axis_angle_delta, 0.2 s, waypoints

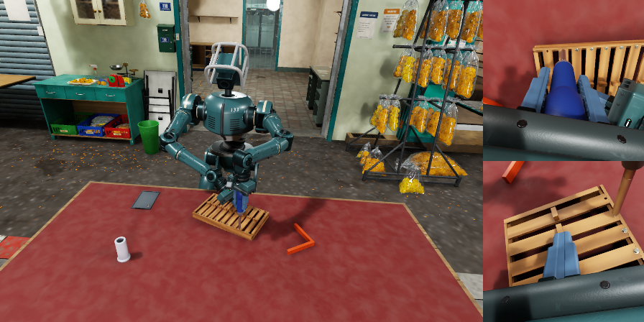R 521 201 823, 33 74 -59, 91 -40 0, 0. L 611 209 925, 1 -1 -100, -52 -85 0, 35. Base. Camera 1544 399 1625, -87 -18 -47, -22 98 3

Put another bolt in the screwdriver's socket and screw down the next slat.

right position: 0.0 0.0 0.0; rotation: 0.11 -0.01 0.99 0.7; gripper: 0.0
left position: 0.0 0.5 -0.1; rotation: -0.76 0.50 -0.40 0.4; gripper: 0.0
